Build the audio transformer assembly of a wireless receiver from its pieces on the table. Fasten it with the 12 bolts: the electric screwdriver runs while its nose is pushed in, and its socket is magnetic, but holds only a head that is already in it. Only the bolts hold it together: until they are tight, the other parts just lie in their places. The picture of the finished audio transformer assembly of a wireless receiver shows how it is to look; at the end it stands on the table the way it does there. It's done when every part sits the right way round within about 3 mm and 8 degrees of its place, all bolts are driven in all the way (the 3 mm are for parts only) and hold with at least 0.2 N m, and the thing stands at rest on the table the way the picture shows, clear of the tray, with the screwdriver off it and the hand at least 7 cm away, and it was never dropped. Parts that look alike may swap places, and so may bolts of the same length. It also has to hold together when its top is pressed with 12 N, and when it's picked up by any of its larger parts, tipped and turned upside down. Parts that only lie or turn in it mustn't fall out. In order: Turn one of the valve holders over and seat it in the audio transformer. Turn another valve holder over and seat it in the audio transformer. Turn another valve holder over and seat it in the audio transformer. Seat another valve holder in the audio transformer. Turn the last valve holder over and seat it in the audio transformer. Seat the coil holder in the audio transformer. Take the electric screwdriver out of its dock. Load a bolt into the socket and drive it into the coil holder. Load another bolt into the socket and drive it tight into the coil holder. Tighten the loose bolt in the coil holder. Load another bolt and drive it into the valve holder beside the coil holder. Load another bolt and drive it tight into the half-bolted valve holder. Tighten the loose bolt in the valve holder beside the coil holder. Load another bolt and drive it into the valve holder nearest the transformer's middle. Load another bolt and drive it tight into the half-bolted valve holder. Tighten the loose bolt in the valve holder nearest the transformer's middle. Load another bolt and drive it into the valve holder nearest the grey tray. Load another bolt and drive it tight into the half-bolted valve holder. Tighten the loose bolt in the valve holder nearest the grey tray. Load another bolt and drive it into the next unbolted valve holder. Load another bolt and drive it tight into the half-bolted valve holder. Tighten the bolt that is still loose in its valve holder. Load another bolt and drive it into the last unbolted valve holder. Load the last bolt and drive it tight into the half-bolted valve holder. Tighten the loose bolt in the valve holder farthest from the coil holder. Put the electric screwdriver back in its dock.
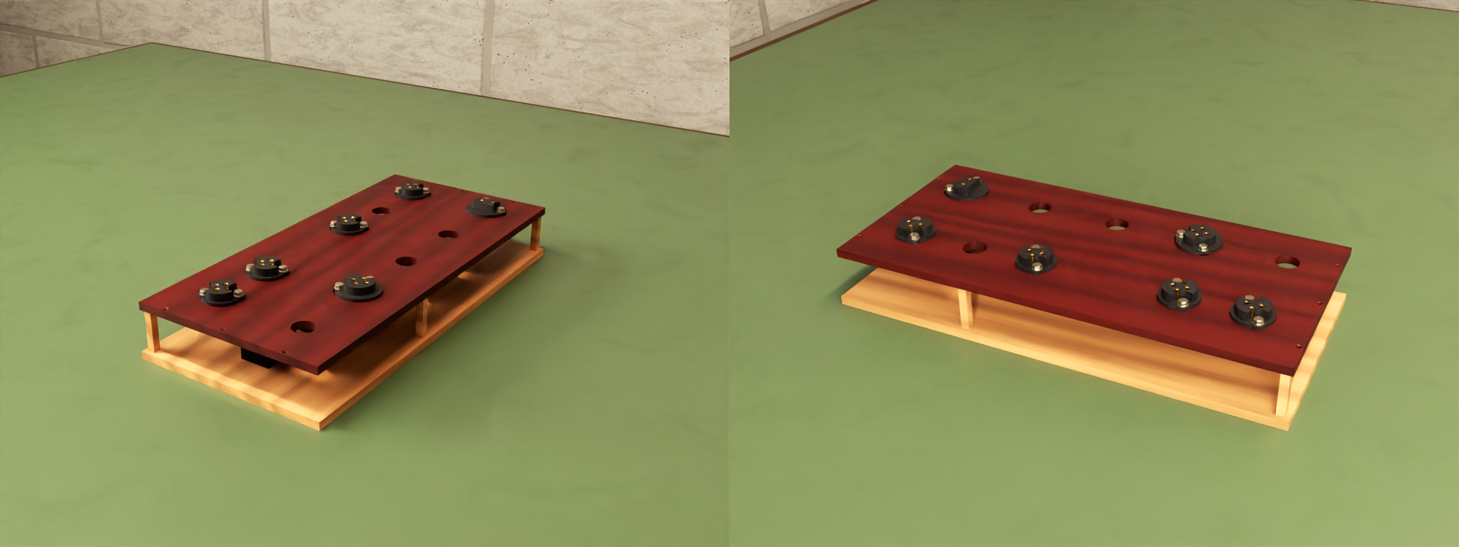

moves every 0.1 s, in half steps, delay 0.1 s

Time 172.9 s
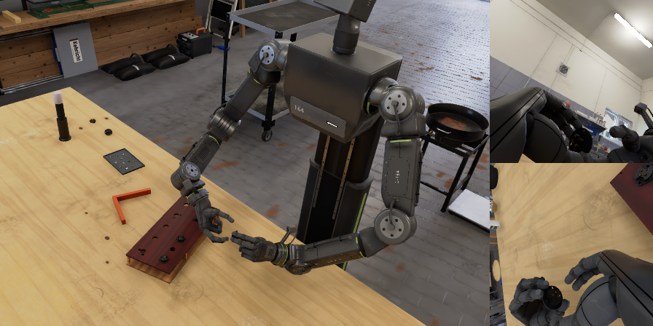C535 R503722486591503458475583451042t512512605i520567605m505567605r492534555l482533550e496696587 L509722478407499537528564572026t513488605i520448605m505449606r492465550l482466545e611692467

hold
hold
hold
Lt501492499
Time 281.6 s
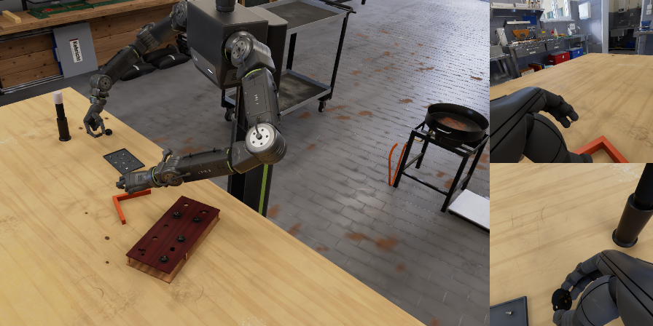C535 R374743633552566446416553485021t513520605i520554606m505552605r492535550l482534546e415671714 L424728539467578554593517531042t512488604i520433606m505433605r492466555l483467550e525664510

R523494409471514465500 L459512525529498517500
R524494407471514465500 L459514530529500517500
R527492408471512465500 L455514534530500518500
R528492409471512465500 L453514535530500518500
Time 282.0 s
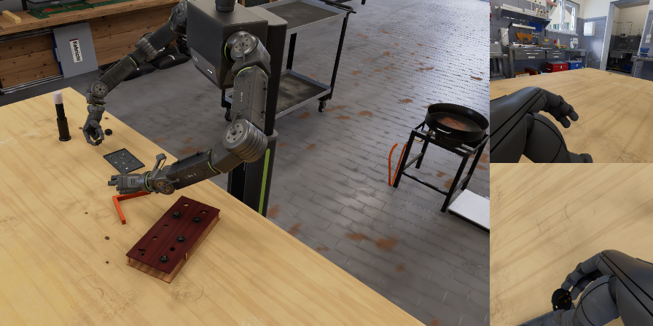C535 R377741617558544432428567481021t513519605i520554606m505552605r492535550l482534546e415679705 L416730544459563566591521536042t512488604i520433606m505433605r492466555l483467550e510661508

R527492412471512465500m500500501 L453514535530500518500
R527494412471514465500 L457514535527500518500
R523496409471514465500 L461512534524500517500
R522498408471514465500m500499499 L465510532521498514500
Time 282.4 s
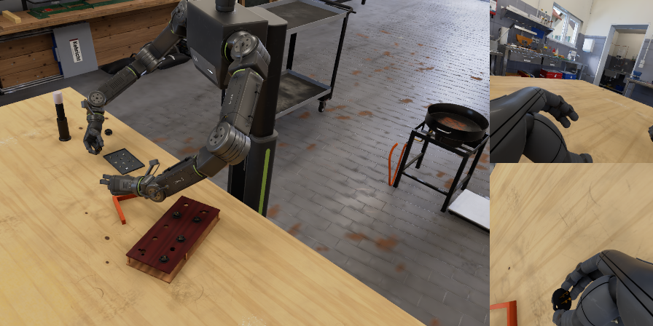C535 R382739601560520422441576474021t513520605i520554606m505552605r492535550l482534546e417686695 L408732550453546575588524540042t512488604i520433606m505433605r492466555l483467550e500667513

R523496409471512465500 L465510529516498510500
R528494409474512466500 L469506527513498507500
R530492410474512466500 L474502524
R529492413475512468500 L478498523
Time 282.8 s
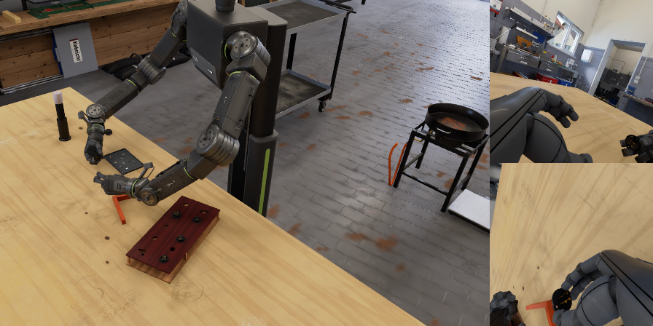C535 R385738586556494417455582464021t513520605i520554606m505552605r492535550l482534546e420693681 L401733555450535580587526543042t512488604i520433606m505433605r492466555l483467550e493673519

R528492423476512472500 L483498520
R524494438482510478500t500506499 L486498516
R518496457487508484500 L490500512
R512496471492504488500 L493498508
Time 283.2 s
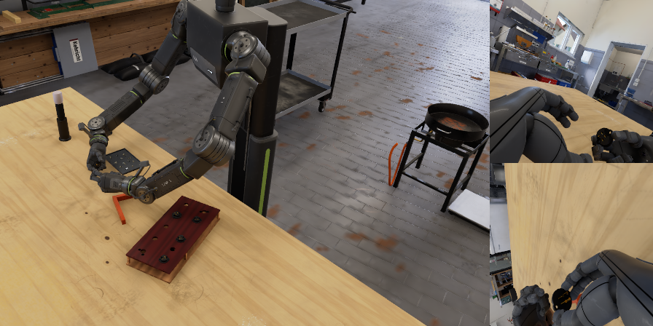C535 R389736572547473416467583455021t512520605i520554606m505552605r492535550l482534546e425697669 L398734558450533580586526544042t512488604i520433606m505433605r492466555l483467550e490675521

Rt501506499
hold
R502498499500502500500
R501500502e494496501
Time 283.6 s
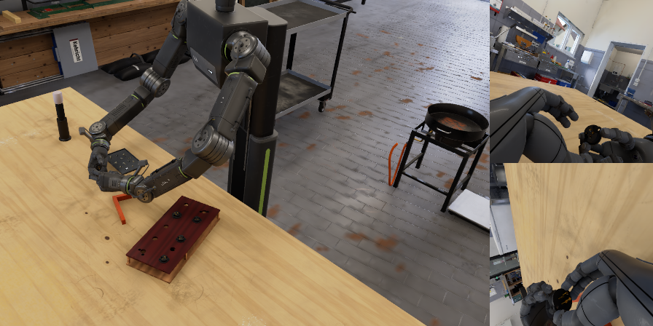C535 R391735568544468416471583452021t512520605i520554606m505552605r492535550l482534546e426697665 L397734559450533580586526544042t512488604i520433606m505433605r492466555l483467550e490675522

hold
hold
hold
Rt502506499
